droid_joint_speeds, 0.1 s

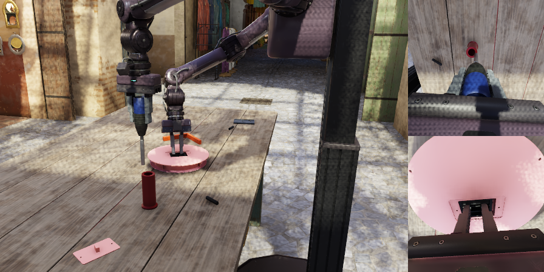R joints 52 14 -81 55 -64 -11 4, 467 -14 808, -14 28 -95, -89 -46 -1, 20. L joints 100 66 -111 104 -77 1 33, 446 343 1028, 0 0 -100, 100 -8 0, 37. Torso joints 861. Base. Camera 33 1216 1273, 25 -92 -30, -97 -26 1

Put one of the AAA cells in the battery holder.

[0.01, 0.00, 0.00, -0.03, 0.00, 0.02, -0.03, 0.82, 0.00, -0.01, 0.00, 0.00, 0.00, 0.00, 0.00, 1.00, 0.000, 0.000, 0.000, 0.00]
